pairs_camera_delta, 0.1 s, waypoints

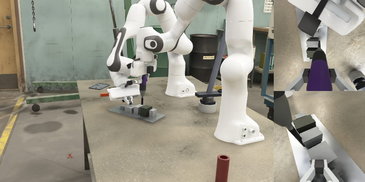R -40 65 1718, 35 76 -56, -91 12 -40, 0. L 35 -60 1647, -3 96 28, 58 -21 79, 37. Camera 1346, 1 -96 -27

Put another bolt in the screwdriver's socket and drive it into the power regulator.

R: position x=+1 y=+3 z=+1 rotation rx=+0.2 ry=+0.0 rz=-0.1 grip=+1 | L: position x=+0 y=-12 z=-4 rotation rx=-0.2 ry=+0.1 rz=-0.5 grip=-37
